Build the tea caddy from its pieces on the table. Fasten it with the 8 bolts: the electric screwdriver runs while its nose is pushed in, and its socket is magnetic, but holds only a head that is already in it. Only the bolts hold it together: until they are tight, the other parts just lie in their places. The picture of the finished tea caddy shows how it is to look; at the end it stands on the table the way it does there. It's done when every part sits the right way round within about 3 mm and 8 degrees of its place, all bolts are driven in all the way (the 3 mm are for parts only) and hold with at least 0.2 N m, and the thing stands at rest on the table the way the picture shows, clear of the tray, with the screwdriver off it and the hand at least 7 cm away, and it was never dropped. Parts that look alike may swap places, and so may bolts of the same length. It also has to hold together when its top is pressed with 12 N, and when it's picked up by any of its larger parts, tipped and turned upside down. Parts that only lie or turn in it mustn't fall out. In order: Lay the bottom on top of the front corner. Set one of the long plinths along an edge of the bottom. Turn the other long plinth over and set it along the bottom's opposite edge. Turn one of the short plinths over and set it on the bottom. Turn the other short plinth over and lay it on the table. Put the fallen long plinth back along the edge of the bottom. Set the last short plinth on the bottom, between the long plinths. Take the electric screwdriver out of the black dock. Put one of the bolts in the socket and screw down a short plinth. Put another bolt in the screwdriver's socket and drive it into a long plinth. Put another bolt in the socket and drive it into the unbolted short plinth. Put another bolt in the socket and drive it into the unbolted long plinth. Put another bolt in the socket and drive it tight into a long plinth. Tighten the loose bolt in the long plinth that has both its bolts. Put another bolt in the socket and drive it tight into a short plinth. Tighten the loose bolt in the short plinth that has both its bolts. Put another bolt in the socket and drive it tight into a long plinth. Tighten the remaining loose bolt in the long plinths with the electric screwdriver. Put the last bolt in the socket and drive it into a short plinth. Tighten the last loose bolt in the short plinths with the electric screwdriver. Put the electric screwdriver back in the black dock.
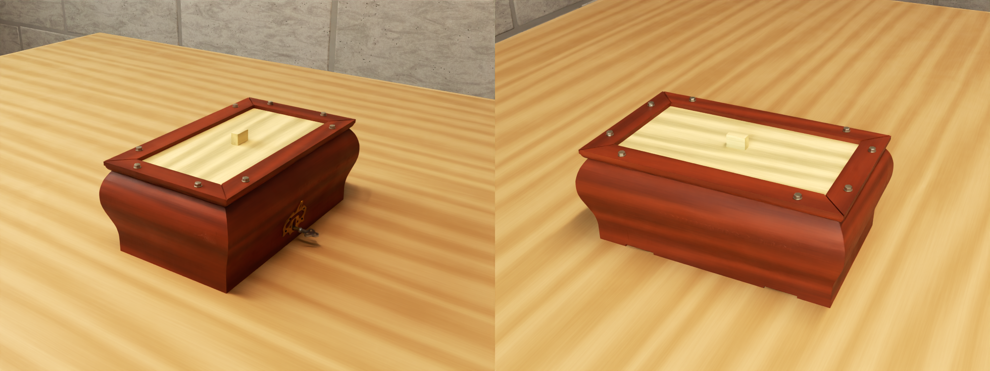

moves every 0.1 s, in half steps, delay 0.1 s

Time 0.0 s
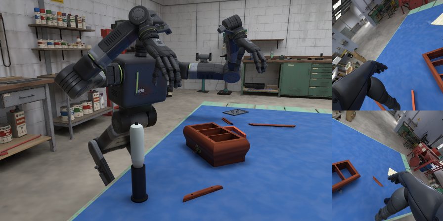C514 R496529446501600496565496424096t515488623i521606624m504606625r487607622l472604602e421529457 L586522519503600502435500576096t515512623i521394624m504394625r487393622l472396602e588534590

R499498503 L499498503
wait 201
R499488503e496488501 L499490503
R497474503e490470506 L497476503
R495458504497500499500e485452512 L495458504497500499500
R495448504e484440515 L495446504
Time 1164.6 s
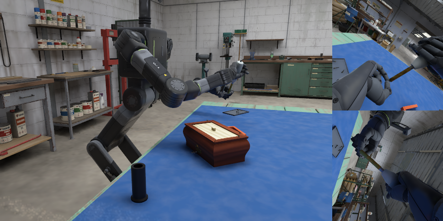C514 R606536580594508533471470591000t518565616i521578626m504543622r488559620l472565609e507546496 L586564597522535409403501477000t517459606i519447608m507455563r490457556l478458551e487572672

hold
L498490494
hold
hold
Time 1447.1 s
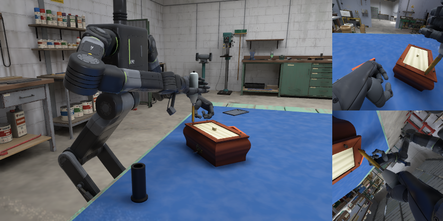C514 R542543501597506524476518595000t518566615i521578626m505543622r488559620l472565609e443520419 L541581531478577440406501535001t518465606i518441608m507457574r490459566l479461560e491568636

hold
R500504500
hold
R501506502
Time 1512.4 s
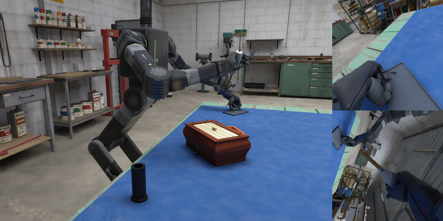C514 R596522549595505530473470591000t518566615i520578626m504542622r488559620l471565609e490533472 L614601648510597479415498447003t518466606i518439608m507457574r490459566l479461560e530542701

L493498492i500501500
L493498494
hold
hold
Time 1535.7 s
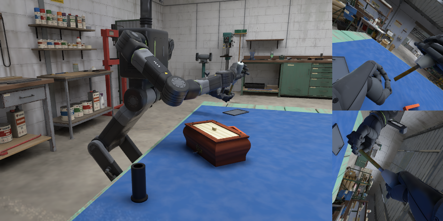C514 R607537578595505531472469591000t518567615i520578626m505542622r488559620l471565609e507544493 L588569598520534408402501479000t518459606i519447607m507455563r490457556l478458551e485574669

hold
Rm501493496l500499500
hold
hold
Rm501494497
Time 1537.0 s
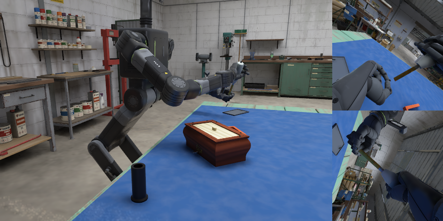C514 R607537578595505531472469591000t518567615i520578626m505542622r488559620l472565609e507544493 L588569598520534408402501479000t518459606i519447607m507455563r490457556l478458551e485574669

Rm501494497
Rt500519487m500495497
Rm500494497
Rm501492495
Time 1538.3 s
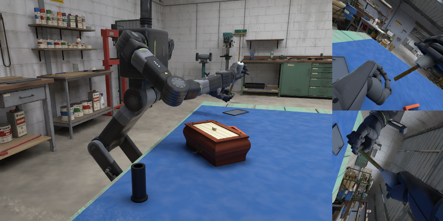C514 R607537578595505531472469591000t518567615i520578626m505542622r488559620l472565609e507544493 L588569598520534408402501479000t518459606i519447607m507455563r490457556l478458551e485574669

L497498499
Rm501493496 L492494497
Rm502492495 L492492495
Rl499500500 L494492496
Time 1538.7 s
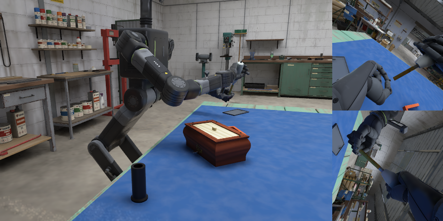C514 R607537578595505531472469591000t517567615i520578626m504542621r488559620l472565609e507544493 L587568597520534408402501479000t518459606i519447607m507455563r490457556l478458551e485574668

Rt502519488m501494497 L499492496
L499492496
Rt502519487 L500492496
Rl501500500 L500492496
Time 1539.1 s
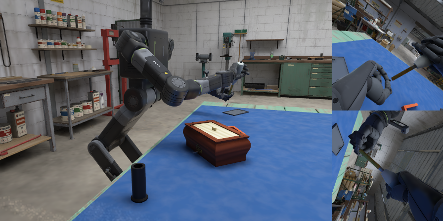C514 R607537578595505531472469591000t517565616i520578626m504542622r488559620l471565609e507544493 L586567597520534408402500478000t518459606i519447607m507455563r490457556l478458551e485574667

Rt502521486m501494498
Rm501494497 L499494496
hold
L499496498
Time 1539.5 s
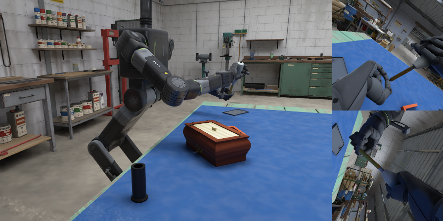C514 R607537578595505531472469591000t518566616i520578626m504542622r488559620l471565609e507544493 L587566596520534408402500479000t518459606i519447607m507455563r490457556l478458551e485574667

L499496498
L501498497
hold
L502498495
L500498496i504517485
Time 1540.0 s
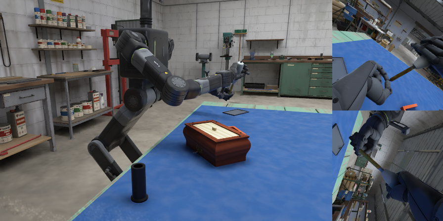C514 R607537578595506531472469591000t518566616i520578626m504542622r488559620l471565609e507544493 L587566596520534408402501479000t518459606i519447607m507455563r490457556l478458551e485575666

L499500496
L496500500
L496498500
L496496501
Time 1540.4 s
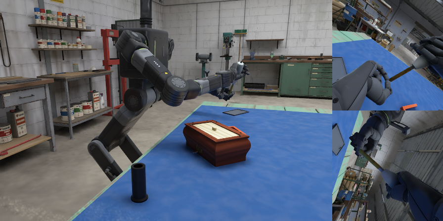C514 R607537578595505531472470591000t518566616i520578626m504542622r488559620l471565609e507544493 L587566596520534408402501479000t518459606i519447607m507455563r490457556l478458551e485575666

L498494501
L500494500
hold
L502496499
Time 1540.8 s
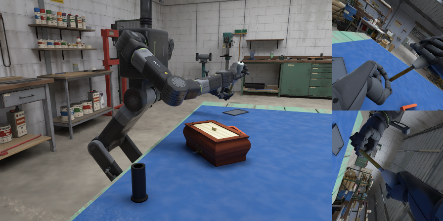C514 R607536578595506531472469591000t518566616i520578626m504542622r488559620l471565609e507544493 L587566596520534408402500479000t518459606i519447607m507455563r490457556l478458551e485575666

L503498497
hold
L500498496
R498498501 L499498496
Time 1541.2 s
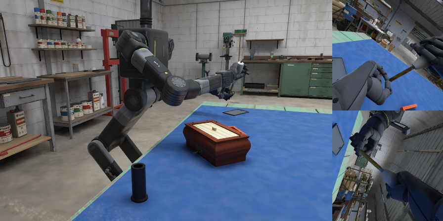C514 R607537578595506531472469591000t518566616i520578626m504542622r488559620l471565609e507544493 L587566596520534408402501479000t518459606i519447607m507455563r490457556l478458551e486575666

Rm501494497 L497498497
L494498496
L494498496
L494498496t502486493
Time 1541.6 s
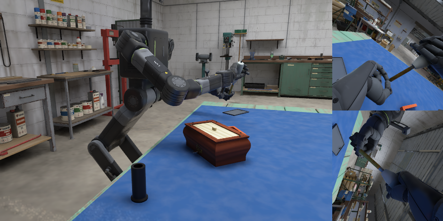C514 R607537578595506531472470591000t518566616i520578626m504543622r488559620l471565609e507544493 L587566595520534408402501478000t518459606i519447607m507455563r490457556l478458551e485575666

hold
hold
Rm501494497
hold
hold
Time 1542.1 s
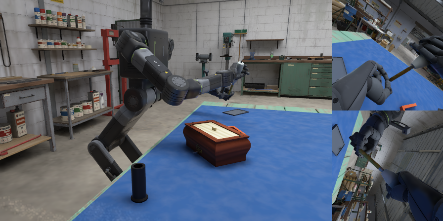C514 R607537578595506532472470591000t518566616i520578626m504543622r488559620l471565609e508543493 L586566595520534408402501478000t518459606i519447607m507455563r490457556l478458551e485575665

Rm502492496
hold
Rm502493496
Rm501494497
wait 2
Rm500494497
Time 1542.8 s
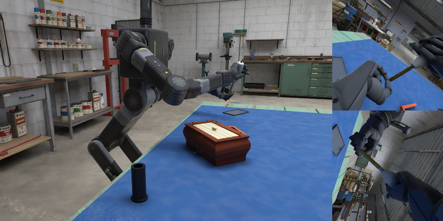C514 R607537578595506532472470591000t518566616i520578626m505543623r488559620l471565609e508543493 L586566595520534408402501479000t518459606i519447607m507455563r490457556l478458551e485575665

hold
Rm500494497
Rm499494498
Rm500493496
Rm501491495
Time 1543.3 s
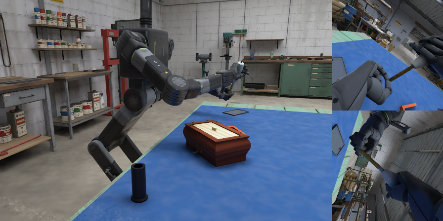C514 R607537578595506531472470591000t518566616i520578626m505544623r488559620l472565609e507543493 L586566595520534408402501479000t518459606i519447607m507455563r490457556l478458551e485575665

Rm500493496l501499500
Rm501492496
hold
Rm502491495
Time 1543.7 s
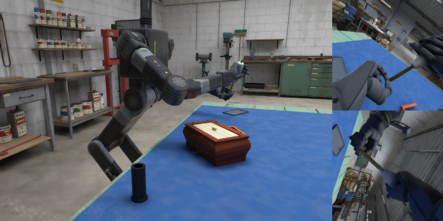C514 R607537578595506532472470591000t518566616i520578626m504543622r488559620l472565609e508543493 L586566595520534408402501479000t518459606i519447607m507455563r490457556l478458551e485575665

Rm501493496
Rm501494497
Rl500499500
Rm500495498
hold
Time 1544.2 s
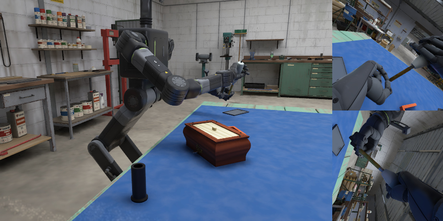C514 R607537578595506531472470591000t518566616i520578626m505543622r488559620l472565609e507543493 L586566595520534408402501479000t518459606i519447607m507455563r490457556l478458551e485575665

hold
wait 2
Li504517484
Rt499520486
hold
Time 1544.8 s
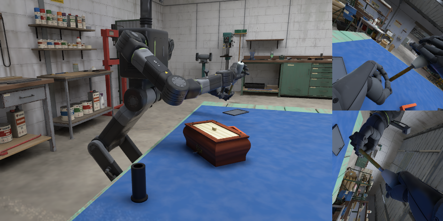C514 R607537578595506531472470591000t520566616i520578626m506544623r488559620l472565609e507543493 L586566595520534408402501479000t518459606i519447607m507455563r490457556l478458551e485575665

Lt502487493
Rt499519487
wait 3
Rl501500500
hold
Rm499493496
hold
Rt498518487i501495500
Rt499518488m500492496
Rm500491495 L500496500
L502496499
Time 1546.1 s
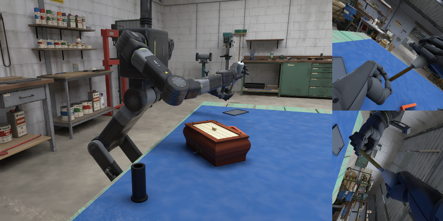C514 R607537578595506531472470591000t518567615i521578626m505543622r488559620l473565609e507543493 L586566595520534408402501479000t518459606i519447607m507455563r490457556l478458551e485575665

L504494499
L504492499
L502492499
Rt501519487l500499499 L501490497
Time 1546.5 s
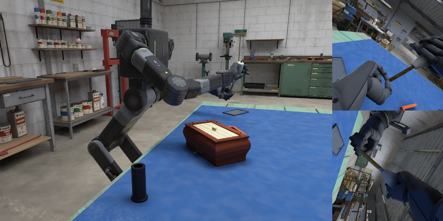C514 R607536578595506531472469591000t517566616i521578626m505542621r488559620l473565609e508543493 L587565595520534408402500479000t518459606i519447607m507455563r490457556l478458551e486575665

Rm501493497 L500488496
L500486494
Rl499501500 L500484494e507498502
L500484494
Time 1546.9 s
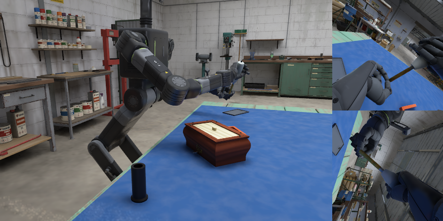C514 R607536578595506531472469591000t517567615i521578626m504543622r488559620l472565608e508543493 L587564595520534408402500479000t518459606i519447607m507455563r490457556l478458551e486575665

Le510496509
hold
L500490496
hold
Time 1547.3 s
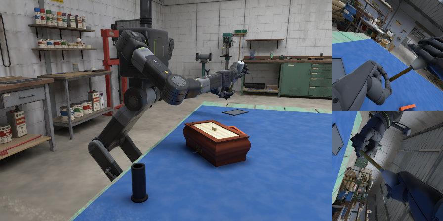C514 R607536578595506532472469591000t517567615i521578626m504543622r488559620l471566608e508543493 L587564595520534408402500479000t517459606i519447607m507455563r490457556l478458551e487574667

Rt502518488i499495500
hold
hold
hold
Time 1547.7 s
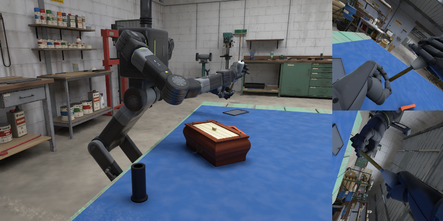C514 R607536578595506532472469591000t517567615i520578626m504543622r488559620l471566608e508543493 L587564595520534408402500479000t517459606i519447607m507455563r490457556l478458551e487574667

hold
hold
hold
hold
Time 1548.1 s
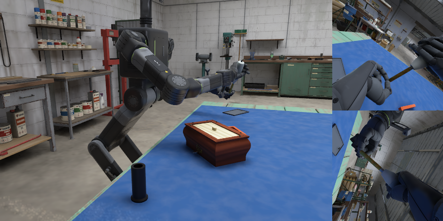C514 R607536578595506532472469591000t517567615i520578626m504543622r488559620l471566608e508543493 L587564595520534408402500479000t517459606i519447607m507455563r490457556l478458551e487574667

Lt502490496i504515487
L499494498t502494498i503511490
L500498500t501496499i502508493
Rm501492495 L500502500t501497499i502506495
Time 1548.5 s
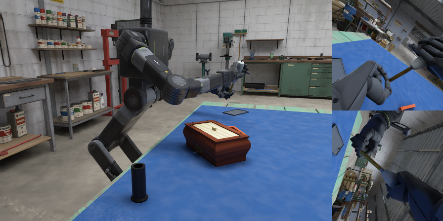C514 R607536578595506532472469591000t517567615i520578626m504543622r488559620l471566608e508543493 L587564595520534408402500479000t517459606i519447607m507455563r490457556l478458551e487574667

L498502501t501498499i501505496
L498500501t500499499i500504497
Rt502519488m501493497 L499500503i500503498m500500501
L499502503t501497499i500501501m500500502r500500501l501501501
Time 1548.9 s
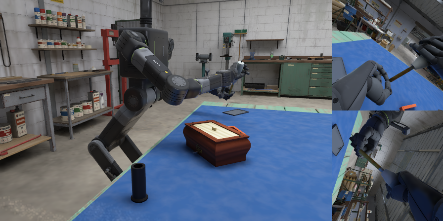C514 R607536578595506531472469591000t518566615i520578626m505542621r488559620l471566608e507543493 L587565595520534408402500479000t517460606i519448606m507455563r490457556l478458551e486574668

L500506504t501498499i500500501r500501502l501501502
Rt502521486m501492496 L498508505m500501503r500501503
L496512506t500498499l500500502
L496516506m500500503r500501502
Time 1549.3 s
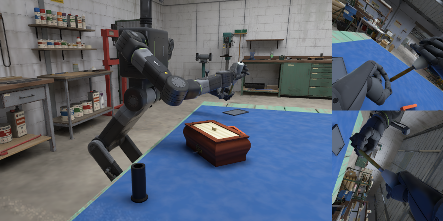C514 R607537578595506531472470591000t517565617i520578626m504543623r488559620l471566608e507544494 L587566596520534408402501479000t518459606i519448607m507456566r490458558l479459553e486573670

L497516508l500501502
Rm501492495 L497516508r500500501
Rt502520486 L498514507m500500501r500500501
Lr500500501l501500501
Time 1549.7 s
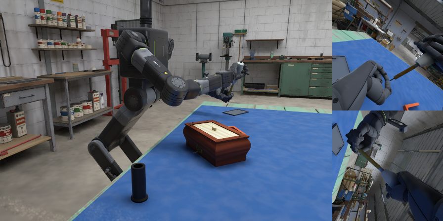C514 R607537579595505531472470591000t517565616i520578626m504542622r488559620l471566608e507544494 L586570598520534408402501479000t517459606i519448607m507456568r490459560l478460555e485572672

L499496498
Rt502518488m501492496 Lm500500501
hold
Rm501493496
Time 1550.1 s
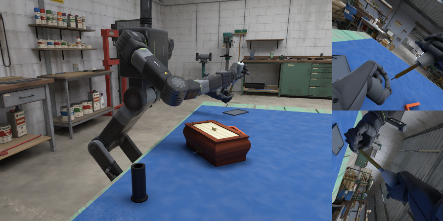C514 R607537578595505531472469591000t518567615i520578626m505542622r488559620l471566608e507544494 L586570598520534408402501479000t517459606i519448607m507456569r490459561l479460555e485572672

Rm501493496
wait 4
Rl501500500
L497500499
L496502500
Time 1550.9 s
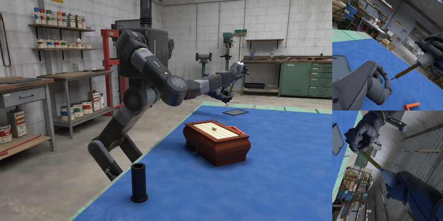C514 R607537578595505531472469591000t518567615i520578626m504542621r488559620l472566608e507544494 L586570598520534408402501479000t517459606i519448607m507456569r490459561l479460555e485572672

Ri501495500 Lr500500501
hold
L499498498
hold
hold
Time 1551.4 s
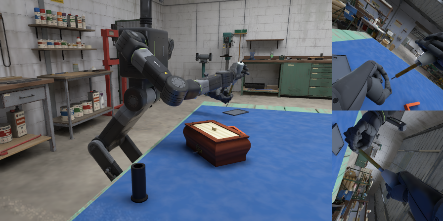C514 R607537578595505531472469591000t518567615i521578626m504542621r488559620l472566608e507544494 L586571598520534408402501479000t517459606i519448607m507456569r490459562l479460556e485572672

hold
Rl499500500
hold
hold
Rm501494497
Rl501500500
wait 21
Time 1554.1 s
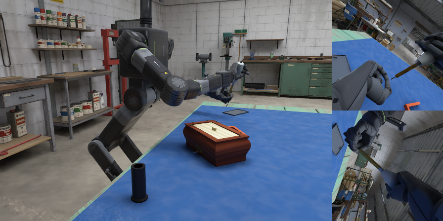C514 R607537578595505531472469591000t518567615i521578626m504542622r488559620l472566608e507544494 L586571598520534408402501479000t517459606i519448607m507456569r490459562l479460556e485572672

hold
hold
hold
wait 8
R497494497
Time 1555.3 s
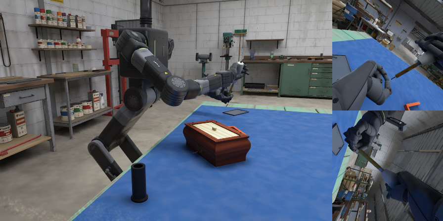C514 R607537578595505531472469591000t518567615i521578626m504542622r488559620l472566608e507544494 L586571598520534408402501479000t517459606i519448607m507456569r490459562l479460556e485572672

R496488495
R494480485
R490472469
R483468451 L500494500503502501500t500500499
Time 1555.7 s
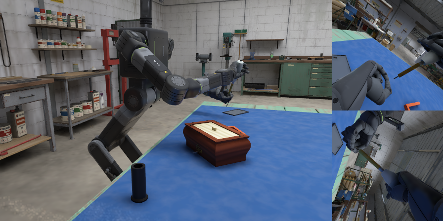C514 R606533576595505531472470591000t518567615i521578626m504542622r488559620l472566608e506541490 L586571598520534408402501479000t517459606i519448607m507456569r490459562l479460556e485572672

R476466437499500503500 L503488503509508501500t500502500i499497501m499500502r500501501l500500502
R474464426 L507476508518516502500t500505500i499495501m499501504r500501503l500501503
R474466420 L510464515529524502500t500506501i499494501r500501503
R474468422498500501500 L514456520535530502500m500500502r500500502l500500502
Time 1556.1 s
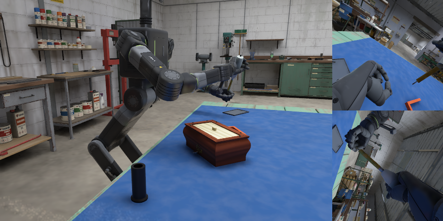C514 R601527562595506531472470591000t518567615i521578626m504542622r488559620l472566608e499535479 L587567600511545411401501488000t517463606i518443608m506457573r490460565l479461558e494569680

R477474429 L517454521537534501500m500500502r500500502l500500501
R483478444 L516454520539534500500r500500501
R489486461 L512454519537534496500m500500501
R491490476 L509452518536534495500
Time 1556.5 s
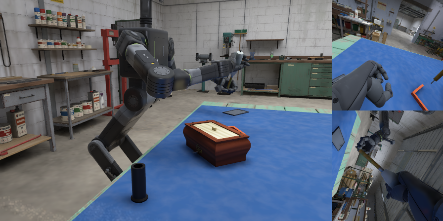C514 R597523550595506531472471592000t518567615i521578626m504542622r488559620l472566608e492532473 L590558603492566426401502512002t517466607i518441608m506457574r490460566l479461559e516557694

L508454516536534493500
Ri499495500 L508460514533530492500
L505468513525524493500
Ri500495500 L503480507516516496500
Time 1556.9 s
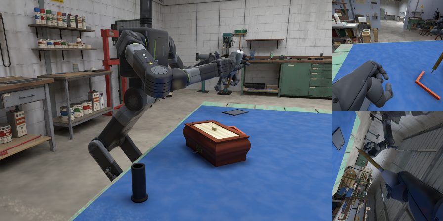C514 R597522549595506531472471591000t518567615i520578626m504542622r488559620l472566608e491532472 L591551607482582446406501533002t517466607i518441608m506457574r490460566l479461559e531544700

Rl499500500
Rm501494497 L498496501502502499500
hold
L497496499
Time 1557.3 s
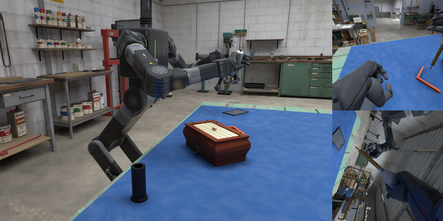C514 R597523549595506531472471592000t518567615i521578626m504542622r488559620l471566608e491532472 L591550607481584449407501536002t517466607i518441608m506457574r490460566l479461559e532542700

Rl501499500
hold
Rm501493497
B499497500
Rm501494497 B497488500
Rm501493496 B495474500
